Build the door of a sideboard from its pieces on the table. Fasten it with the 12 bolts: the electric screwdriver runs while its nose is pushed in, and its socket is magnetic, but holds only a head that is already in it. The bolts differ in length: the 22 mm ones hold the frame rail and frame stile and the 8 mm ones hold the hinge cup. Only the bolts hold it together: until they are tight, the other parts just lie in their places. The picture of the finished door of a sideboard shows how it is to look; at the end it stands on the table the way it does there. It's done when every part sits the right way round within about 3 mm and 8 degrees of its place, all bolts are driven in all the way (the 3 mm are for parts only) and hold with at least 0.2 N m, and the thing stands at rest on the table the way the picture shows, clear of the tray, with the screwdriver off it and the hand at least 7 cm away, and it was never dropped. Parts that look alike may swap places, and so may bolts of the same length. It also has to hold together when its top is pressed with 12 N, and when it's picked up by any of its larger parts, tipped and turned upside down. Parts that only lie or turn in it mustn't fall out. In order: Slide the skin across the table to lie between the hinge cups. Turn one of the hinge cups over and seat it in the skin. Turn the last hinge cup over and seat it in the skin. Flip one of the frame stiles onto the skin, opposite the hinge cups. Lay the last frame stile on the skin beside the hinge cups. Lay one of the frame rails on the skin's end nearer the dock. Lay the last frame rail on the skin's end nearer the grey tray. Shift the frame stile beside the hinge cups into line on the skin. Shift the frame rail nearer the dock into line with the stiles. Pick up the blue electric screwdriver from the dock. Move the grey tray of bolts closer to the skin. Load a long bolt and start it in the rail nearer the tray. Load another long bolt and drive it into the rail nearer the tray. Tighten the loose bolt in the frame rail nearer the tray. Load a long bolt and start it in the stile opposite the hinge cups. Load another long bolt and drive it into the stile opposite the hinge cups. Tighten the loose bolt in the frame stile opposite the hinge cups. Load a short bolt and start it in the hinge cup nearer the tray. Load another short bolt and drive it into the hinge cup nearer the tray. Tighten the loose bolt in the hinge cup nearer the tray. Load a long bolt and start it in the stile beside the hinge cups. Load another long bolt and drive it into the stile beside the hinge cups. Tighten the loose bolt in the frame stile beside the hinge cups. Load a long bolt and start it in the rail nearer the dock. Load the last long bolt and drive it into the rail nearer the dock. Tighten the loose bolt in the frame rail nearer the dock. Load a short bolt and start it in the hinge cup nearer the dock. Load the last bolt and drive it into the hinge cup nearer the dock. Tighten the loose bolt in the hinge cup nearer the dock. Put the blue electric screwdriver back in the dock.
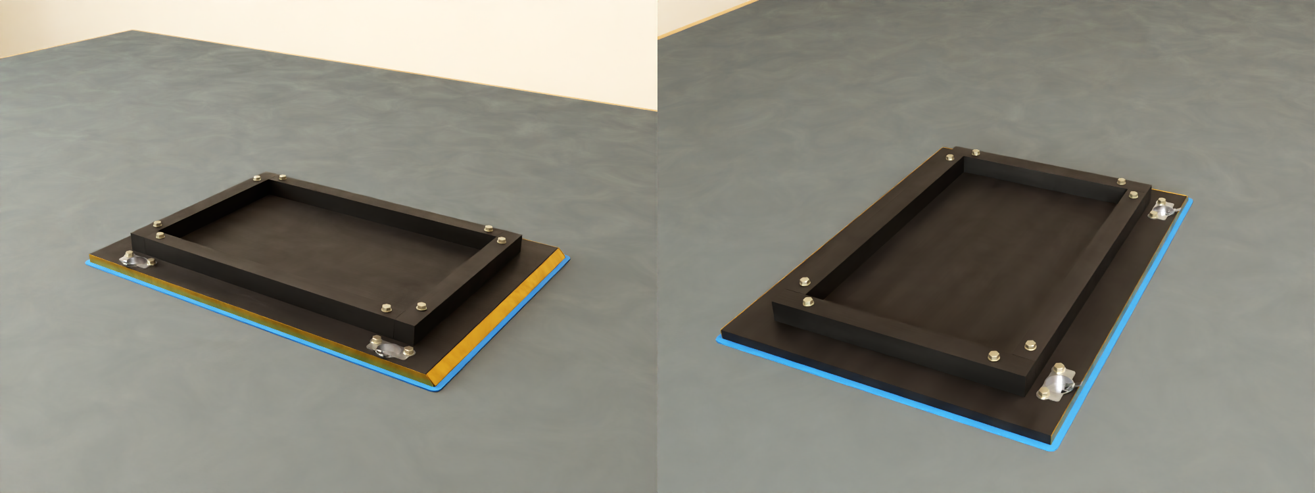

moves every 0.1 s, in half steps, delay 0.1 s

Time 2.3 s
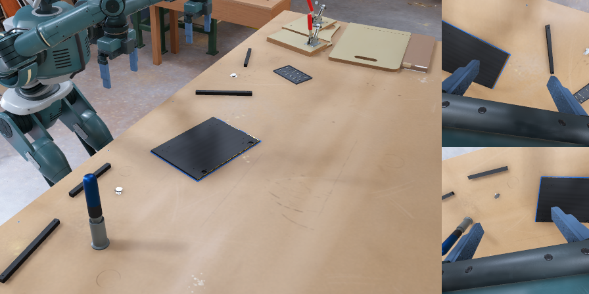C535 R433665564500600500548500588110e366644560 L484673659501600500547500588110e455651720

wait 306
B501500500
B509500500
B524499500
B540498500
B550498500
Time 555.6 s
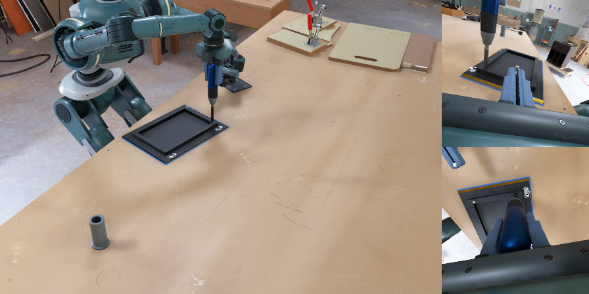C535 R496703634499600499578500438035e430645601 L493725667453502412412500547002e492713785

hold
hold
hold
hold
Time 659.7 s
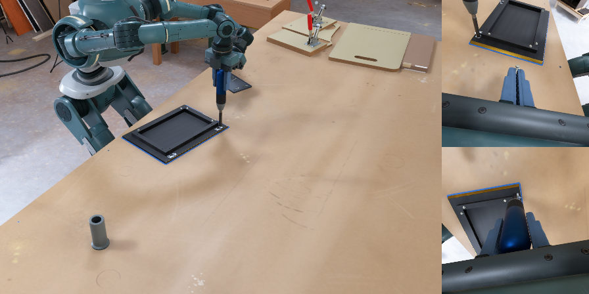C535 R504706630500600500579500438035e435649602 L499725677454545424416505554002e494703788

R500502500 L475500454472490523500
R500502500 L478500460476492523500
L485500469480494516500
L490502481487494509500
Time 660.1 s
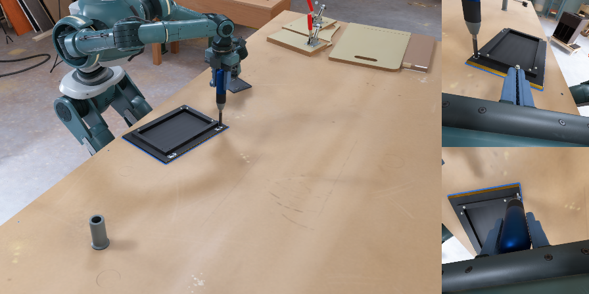C535 R504706630500600500579500438035e434649602 L494726669453523415412501548002e491712785

L495500492494498505500
hold
hold
hold
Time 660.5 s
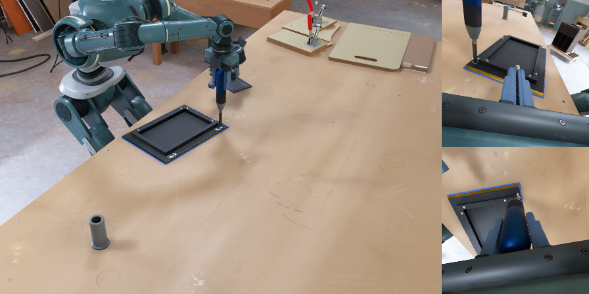C535 R504706630500600500579500438035e434649602 L494726668454519414412500547002e490714784

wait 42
R500500500
R500496500
R500488500
R500474500
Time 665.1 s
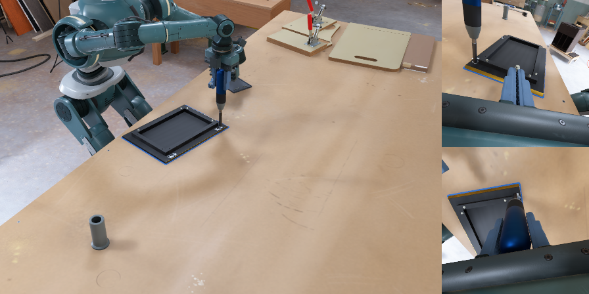C535 R504706630500600500579500438035e434649602 L494726668454520414412500547002e490714784

R498456504
R497448510
R494442525
R492440539
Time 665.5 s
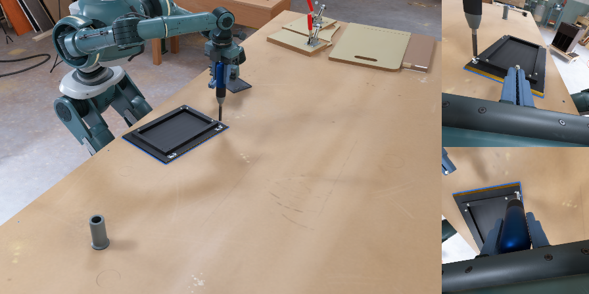C535 R503697632499600500579500438035e434645604 L494726668454520414412500547002e490714784

R486442556e499464532 L500500500
R481446570 Le504496502
R478452581
R478456583
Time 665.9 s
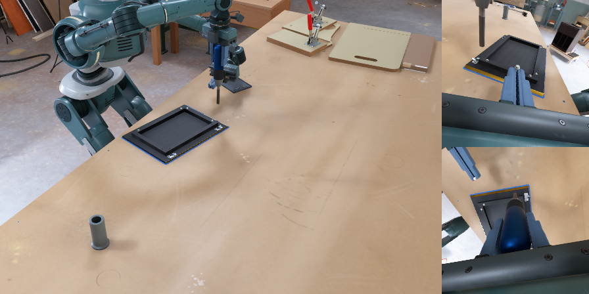C535 R500685645500600500579500438035e434637611 L494726667454519414412500547002e491713784

R478464583
R478472581
R481484568
R485496550
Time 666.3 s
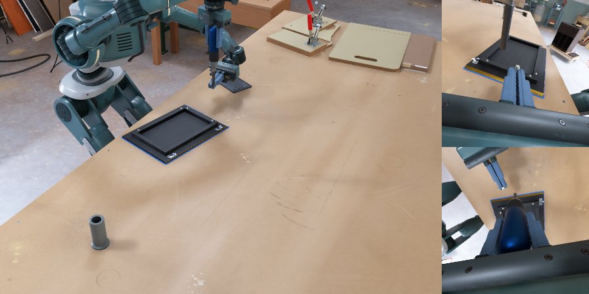C535 R495679662500600499579500438035e436633619 L494726668454519414412500547002e491713784

R493506529
R497510514
R498512504
R500508500
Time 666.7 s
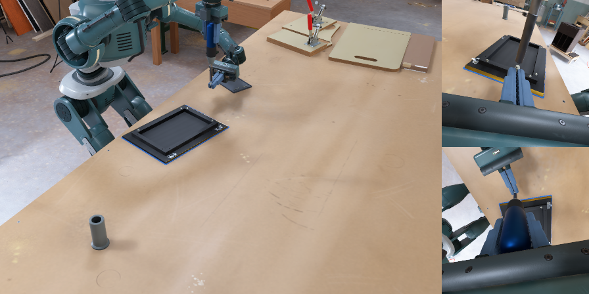C535 R494680668500600500579500438035e436633621 L494726668454520414412500547002e491713784

R500504498
R500502500
hold
L500498500
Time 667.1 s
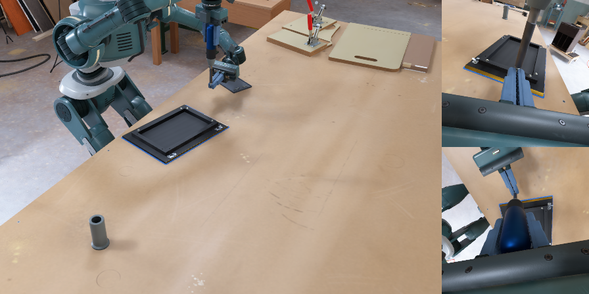C535 R494682668500600500579500438035e437634620 L494726668454520414412500547002e491713784

hold
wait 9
R500496500
hold
hold
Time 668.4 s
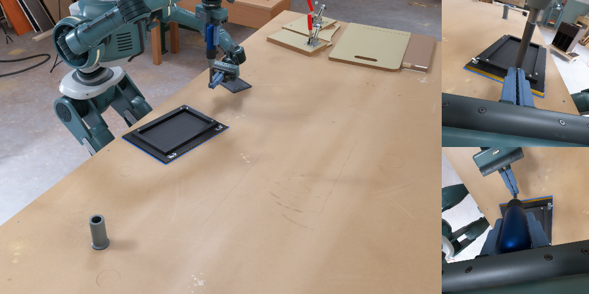C535 R494681668500600500579500438035e437634621 L494725668454520414412500547002e491713784

R498498498
R498502498
R500506498
R500510500
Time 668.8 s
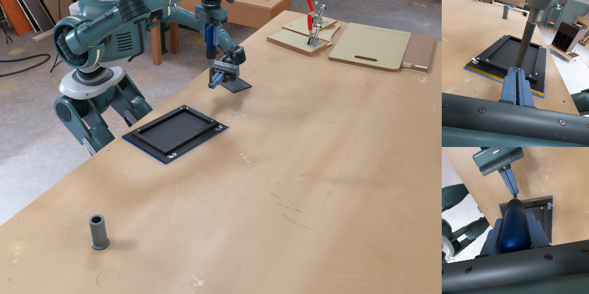C535 R494682668500600500579500438035e436634620 L494726668454520414412500547002e491713784

R500512500
R500512500
R500512500
hold
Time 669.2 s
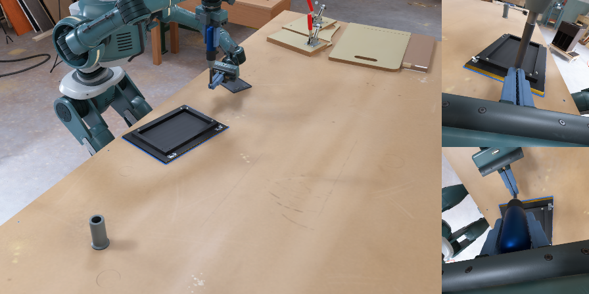C535 R494683668500600500579500438035e437635620 L494726668454521414412500547001e491713784

hold
R500502500
R500500500
R498498500
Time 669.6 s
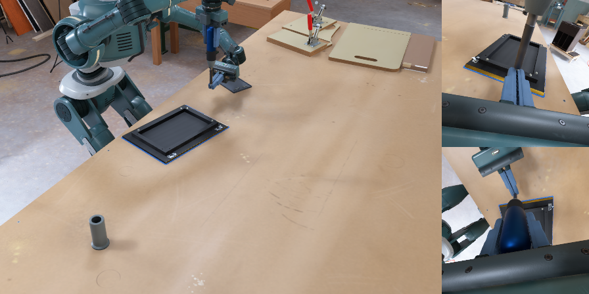C535 R494683668500600500578500438035e437635620 L494726667454520414412500547001e491713784

R498498500
hold
hold
hold
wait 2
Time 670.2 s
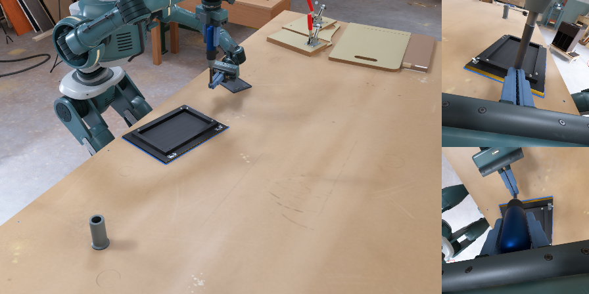C535 R494682668500600500579500438035e437634620 L494726668454520414412500547002e491713784

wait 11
R500498500
R500492500
R498486500 L500498502
R498480500 L503500506
R500476500 L505500514502500500500
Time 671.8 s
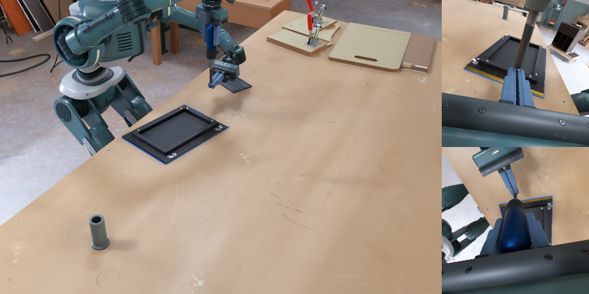C535 R494681668499600500579500438035e436634621 L494725668453519414412501548002e491713785

R502476500 L508500523506502495500
R500482500 L512500537513504489500
R500488500 L513500549522508482500
L512504559531510473500
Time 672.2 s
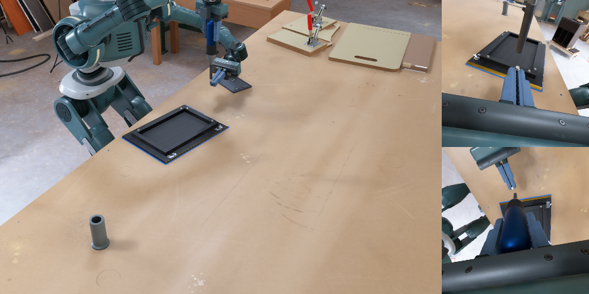C535 R494677668499600500579500438035e436633621 L496725674453528416413502549002e491707789

L511508565537514468500
L511512569543514465500
L511516571544516463500
L513520571544516461500
